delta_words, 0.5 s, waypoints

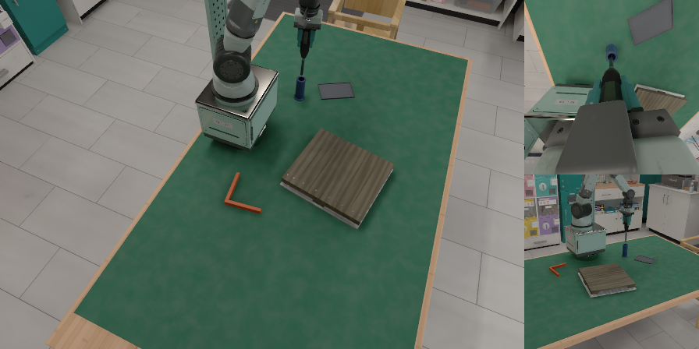R 162 833 1159, 0 100 -1, 99 0 -15, 34. Camera 1108, 0 83 56, 100 0 0

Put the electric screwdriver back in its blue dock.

R right 1 down 44 tipnear 1 close 9
